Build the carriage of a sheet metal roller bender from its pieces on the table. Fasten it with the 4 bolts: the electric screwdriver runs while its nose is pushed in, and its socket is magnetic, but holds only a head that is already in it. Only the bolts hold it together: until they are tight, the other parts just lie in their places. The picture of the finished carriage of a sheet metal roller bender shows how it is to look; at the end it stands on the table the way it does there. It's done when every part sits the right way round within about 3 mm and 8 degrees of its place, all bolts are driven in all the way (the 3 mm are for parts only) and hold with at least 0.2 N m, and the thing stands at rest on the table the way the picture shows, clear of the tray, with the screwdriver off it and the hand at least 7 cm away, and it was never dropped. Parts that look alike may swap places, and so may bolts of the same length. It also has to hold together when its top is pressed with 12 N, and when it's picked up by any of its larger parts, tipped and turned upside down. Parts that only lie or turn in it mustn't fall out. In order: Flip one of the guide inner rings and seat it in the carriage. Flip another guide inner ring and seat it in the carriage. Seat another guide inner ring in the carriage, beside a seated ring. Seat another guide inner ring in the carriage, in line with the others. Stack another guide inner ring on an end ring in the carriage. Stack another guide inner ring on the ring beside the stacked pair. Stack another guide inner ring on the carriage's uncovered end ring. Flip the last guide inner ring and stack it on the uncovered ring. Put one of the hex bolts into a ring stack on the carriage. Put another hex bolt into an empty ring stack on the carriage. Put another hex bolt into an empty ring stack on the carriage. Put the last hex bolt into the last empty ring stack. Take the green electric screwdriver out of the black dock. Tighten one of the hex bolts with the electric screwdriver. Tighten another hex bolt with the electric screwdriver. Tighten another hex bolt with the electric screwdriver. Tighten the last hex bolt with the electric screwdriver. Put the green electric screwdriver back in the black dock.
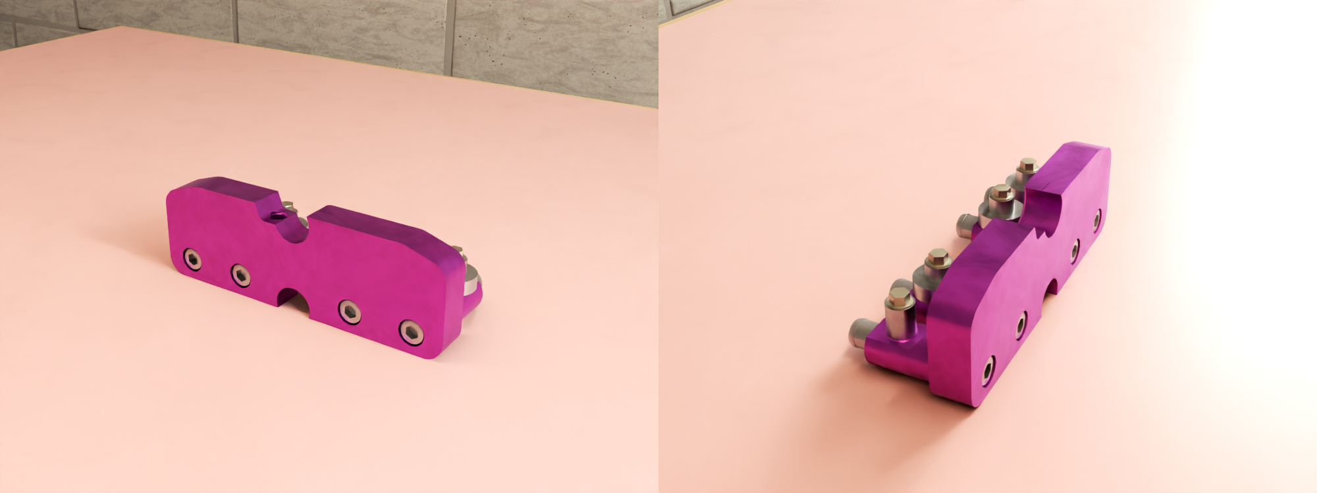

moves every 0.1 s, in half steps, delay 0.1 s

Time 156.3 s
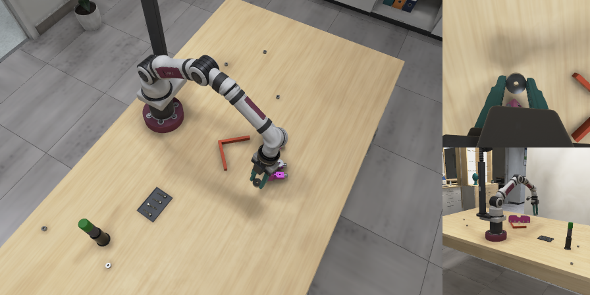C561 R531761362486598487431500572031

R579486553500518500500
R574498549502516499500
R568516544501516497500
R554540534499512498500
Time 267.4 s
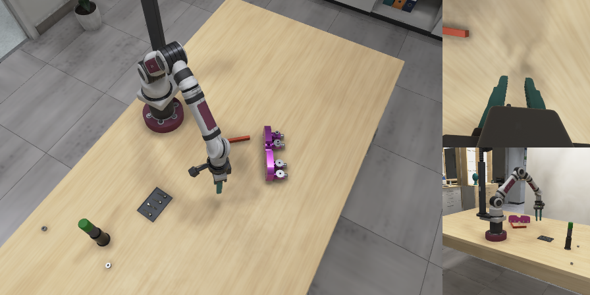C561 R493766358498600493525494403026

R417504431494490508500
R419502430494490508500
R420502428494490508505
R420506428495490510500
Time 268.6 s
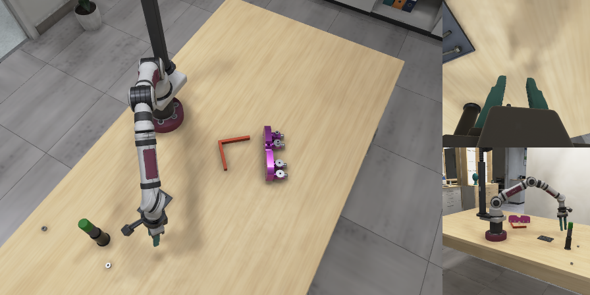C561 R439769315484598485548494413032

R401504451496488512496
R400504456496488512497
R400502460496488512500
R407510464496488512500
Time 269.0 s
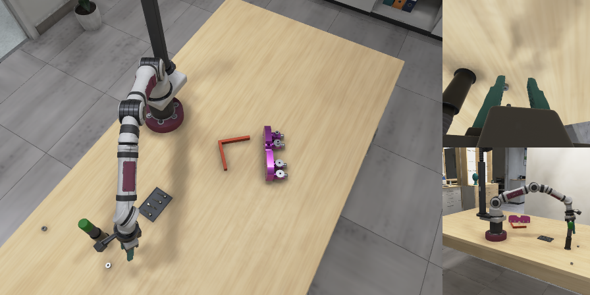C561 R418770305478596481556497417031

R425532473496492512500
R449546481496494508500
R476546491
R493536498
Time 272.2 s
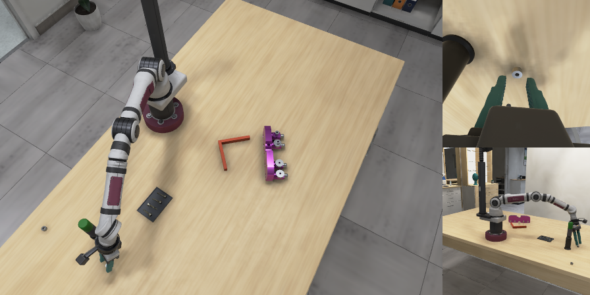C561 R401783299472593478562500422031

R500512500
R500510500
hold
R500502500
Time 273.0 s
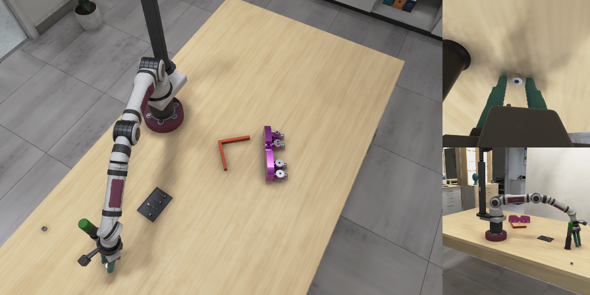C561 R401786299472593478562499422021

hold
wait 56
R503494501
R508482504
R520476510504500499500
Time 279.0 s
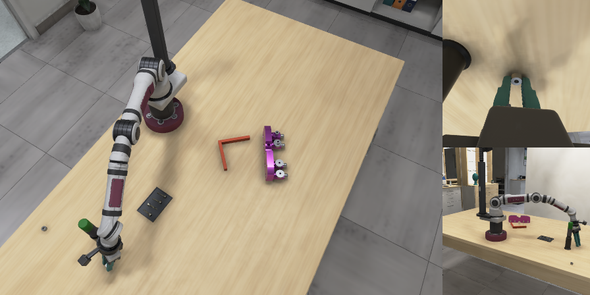C561 R401785299472593477562499422016

R548480524509500497500
R574484538514498497500
R588488548516498499500
R594490552516498499500
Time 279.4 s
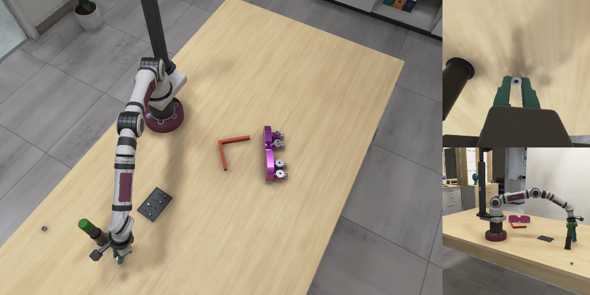C561 R413781305474595483563504422016

R598488551515496499500
R598488551515496501500
R598486551515496501500
R598486553513494502500
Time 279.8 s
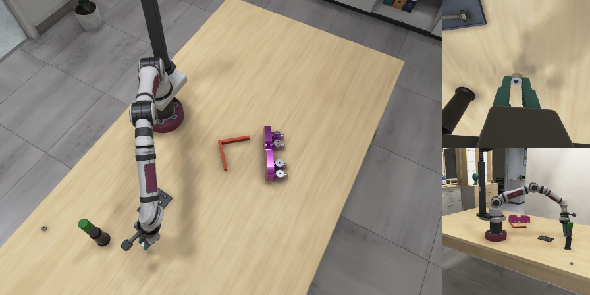C561 R434778316473596492565512425016

R599486555510492503500
R599488555508492504500
R597488554508492504500
R596488552508492504500
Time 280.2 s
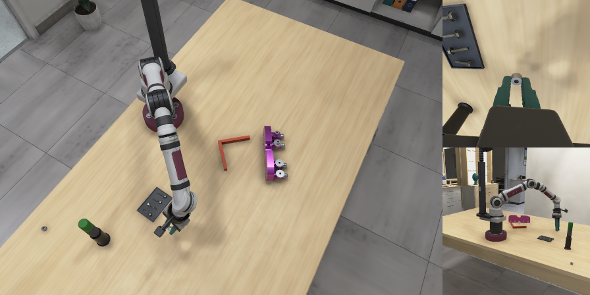C561 R455775327470595496569518430016

R596492552505492502500
R597492549503490503500
R595488548501490504500
R595486550499490503500
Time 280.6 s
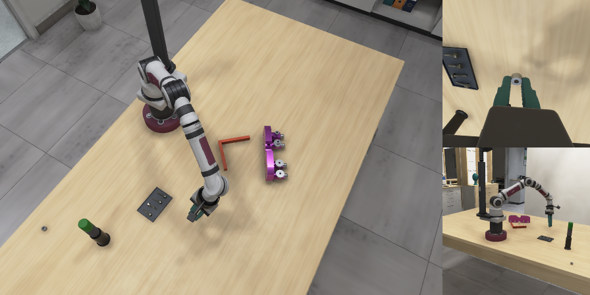C561 R476772338467594496573522435016

R595486548499490503500
R597486547498490501500
R601490548496490499500
R603492549494492500500
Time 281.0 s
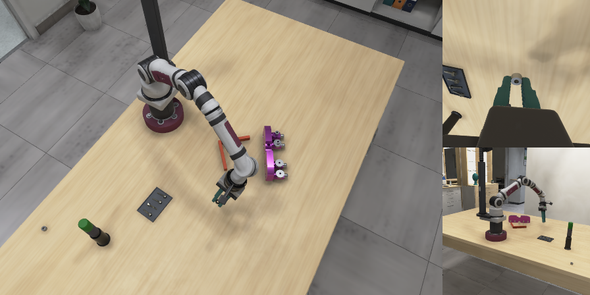C561 R496769349466593491577523441016

R600490550493492498500
R596488552492492496500
R596488552492492494500
R596490552491492492500
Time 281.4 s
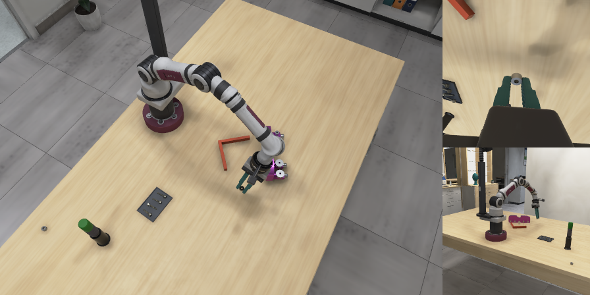C561 R518767360467593483581519444016

R600492550490494491500
R601492548490496489500
R598492545491496486500
R591500543490496484500
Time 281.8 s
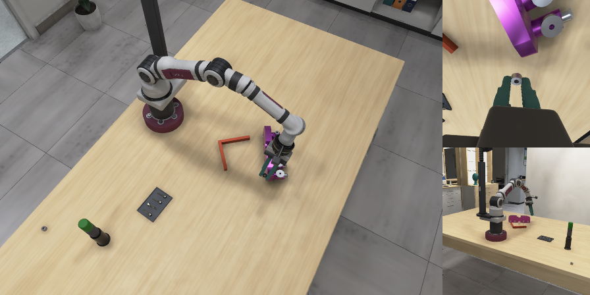C561 R539765371474593475584509446016

R574524536491498486500
R551540527494498489500
R527544512
R511536501
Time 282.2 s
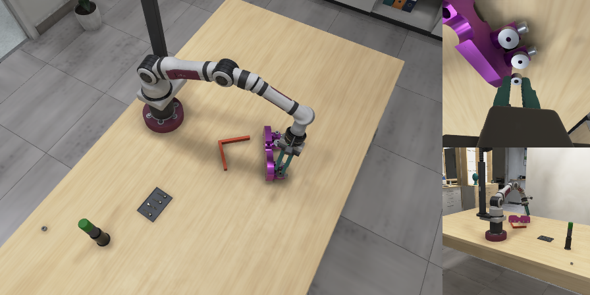C561 R552770378481593470585500448016

R504520499
hold
hold
hold
hold
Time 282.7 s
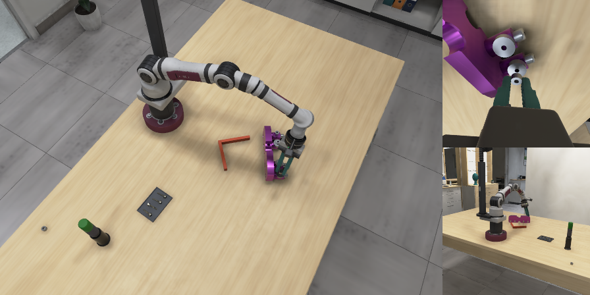C561 R553774378482594470585499448016

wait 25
R500506500
R503514501
R503514501
R500510500
R500506500
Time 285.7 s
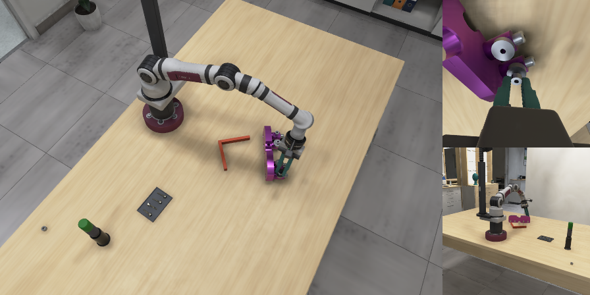C561 R553776378482594470585500448016

R500504500
R501504502
R501504502
hold
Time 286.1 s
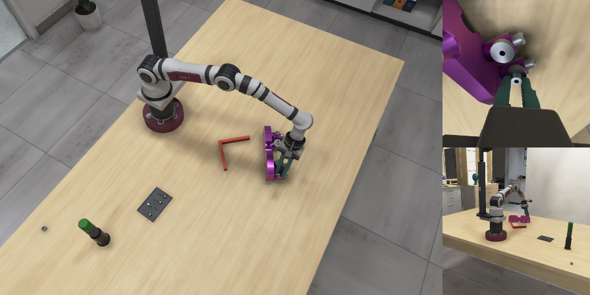C561 R553777378482594470585499448016

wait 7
R500502500500500500514
R500502500500500500506
hold
hold
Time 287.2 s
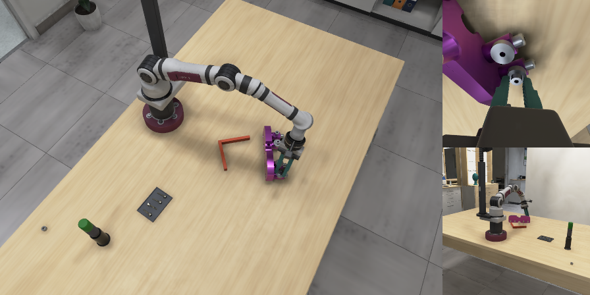C561 R553777378482593470585500448022

hold
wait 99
R500496500
R500486500
R500474500
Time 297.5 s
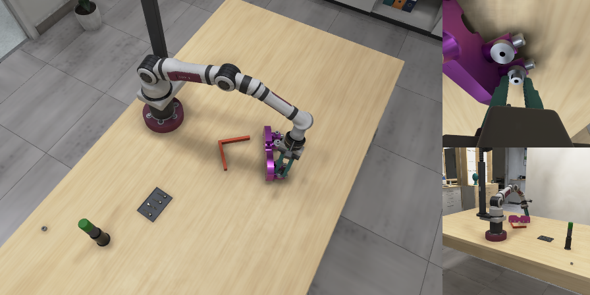C561 R553777378482594470585499448022

R500466500
R496458499502502499500
R482442496505504502500
R459440491508508504500
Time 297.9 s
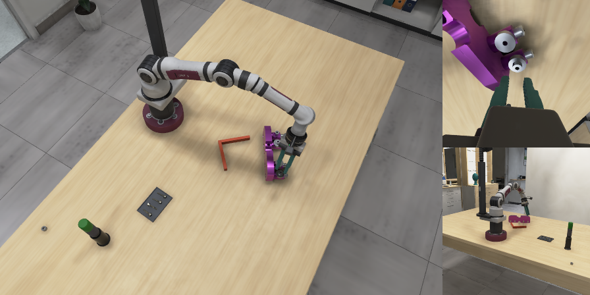C561 R552768378482594471585500447022

R427464485515516506500
R402488481519522506504
R395502479520526504500
R394506479520528504500
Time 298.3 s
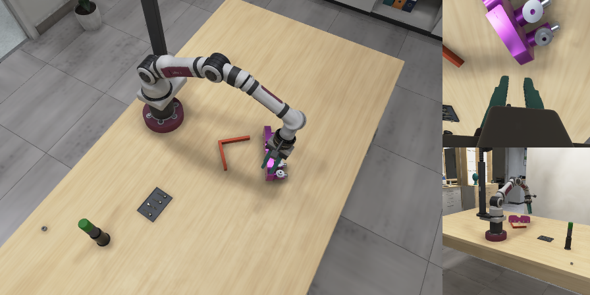C561 R536762374477596484578508437026

R394506479520530502500
R394508479517532501500
R394508481516534499500
R394506481516536497500
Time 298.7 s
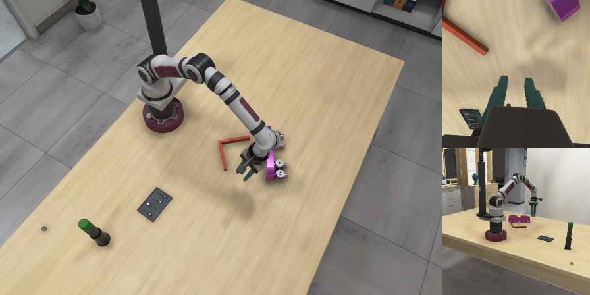C561 R513763369476597502562517423026

R392504482513538495503
R392504482513540494500
R396504481510542492500
R400504479508542493497
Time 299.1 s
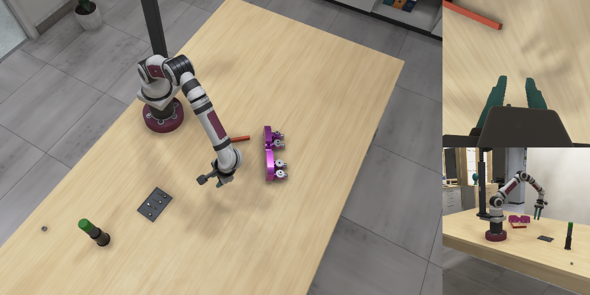C561 R491764365485597518538522410029

R398506480508544493500
R395508483506546492500
R395508483503546490500
R399506482501546489500
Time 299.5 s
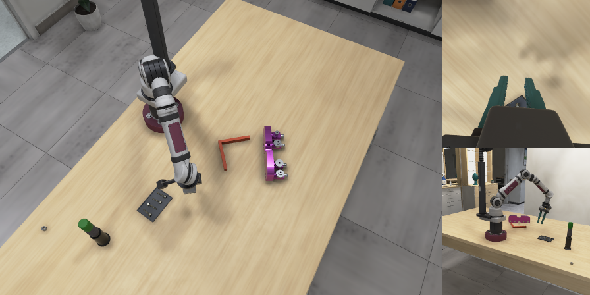C561 R469765361500597525509525404026

R400506479501548489500
R400506479499548492500
R400508479496548493504
R400508479493548492500
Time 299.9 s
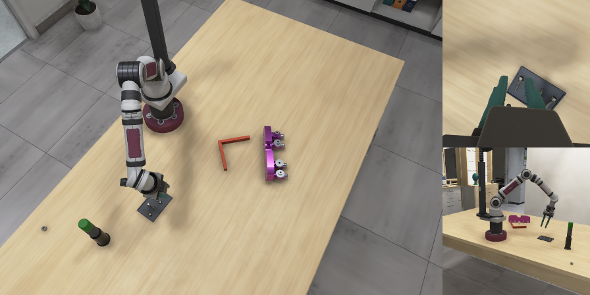C561 R447766356517596522476526406026

R399506477493546492500
R399506475491546492500
R397506476490546495500
R393506477488544496500
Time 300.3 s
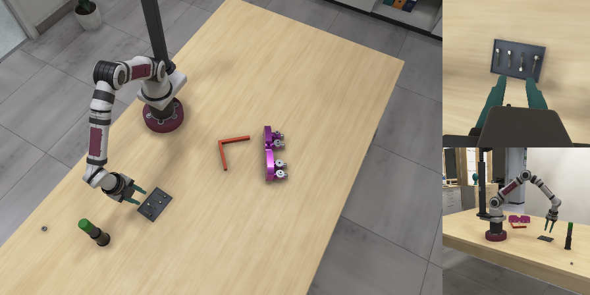C561 R425767351530595508447524419030

R394504479486542496500
R395504479487540498503
R395506477485538499500
R393508477484536501500
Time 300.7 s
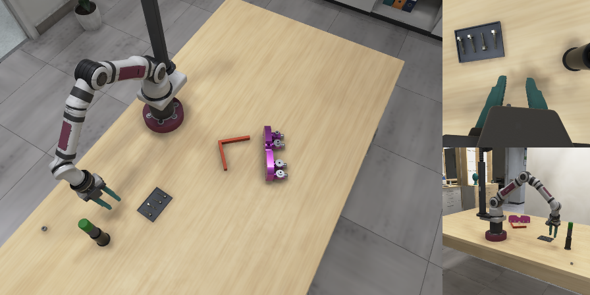C561 R403768346533594489425519436032

R391506478484534501496
R390506476482532504497
R392506476480530505500
R394506473480530505500
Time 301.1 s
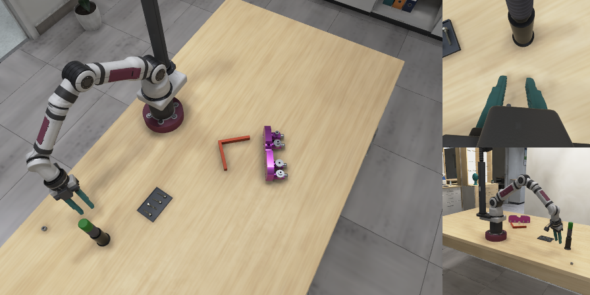C561 R379769341528591470412512455029

R395504472481528506500
R394504473481528506500
R392504474481528506500
R396508474481526506504
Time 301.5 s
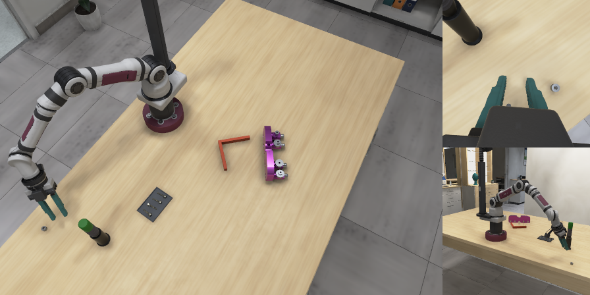C561 R357770335518587454404505472030

R414528477483522506500
R439544481489516504497
R467548490492510503500
R487540498
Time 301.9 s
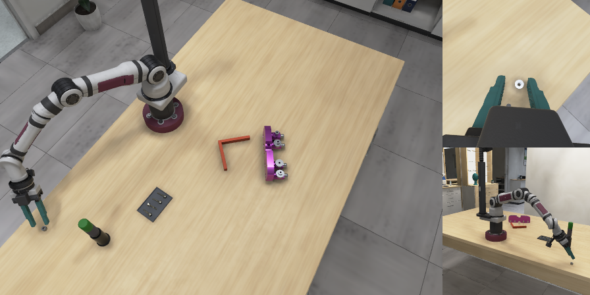C561 R341776331509582444401501485034

R496522499499502503507
hold
hold
hold
hold
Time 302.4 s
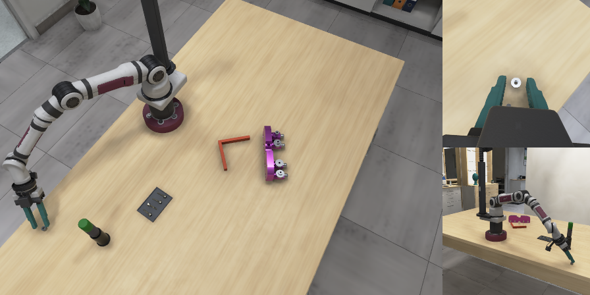C561 R340780331508582443401500486031

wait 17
R500510500
R501522497
R501524496
R499518498
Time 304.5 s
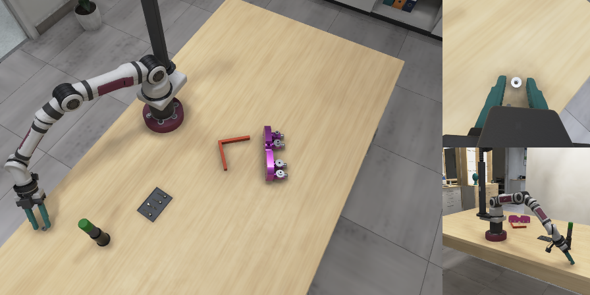C561 R340783331508582443401500486031

R500510500
hold
hold
R500500500500500500469
hold
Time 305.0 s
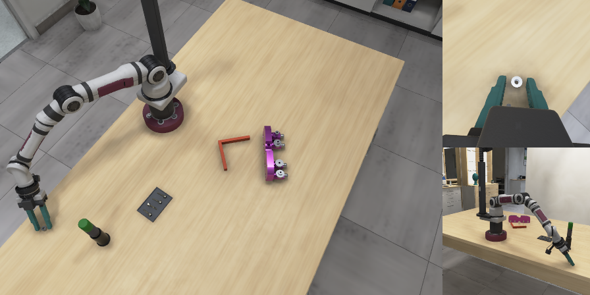C561 R340785331508582443401500486031

hold
hold
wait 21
R500498500
R500486500
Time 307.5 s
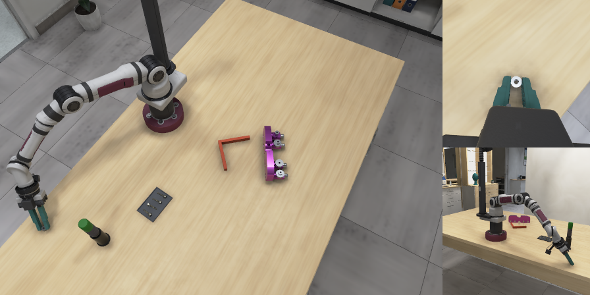C561 R340785331508582443401500486016

R500472500501500497500
R512468504506510487500
R530472509511522477500
R547482514519532468500
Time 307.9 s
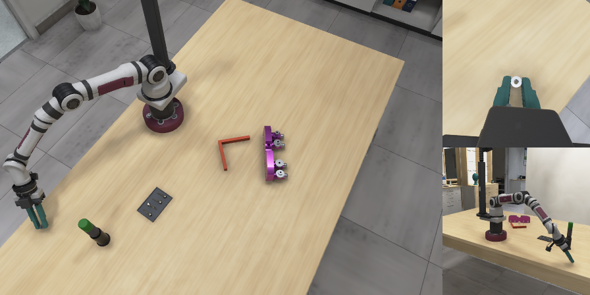C561 R341781331509582444401504489016

R558492516527540461500
R563498518530544458500
R564502520530546458500
R564504520529546456500
